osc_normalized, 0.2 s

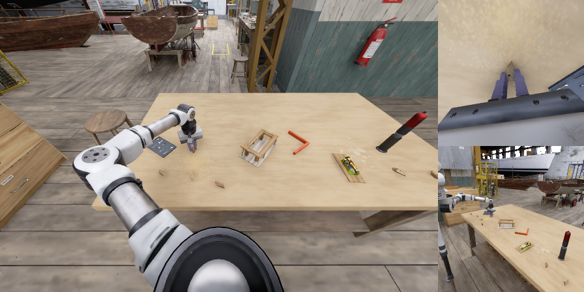R 790 141 16, 0 0 -100, -41 91 0, 16. Base. Head 0 46. Camera 250 0 592, 69 0 -72, 0 -100 0

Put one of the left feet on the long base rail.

[-0.007, -0.018, 0.070, 0.000, 0.000, 0.000, 0.85, 0.000, 0.000, 0.000, 0.000, 0.000]
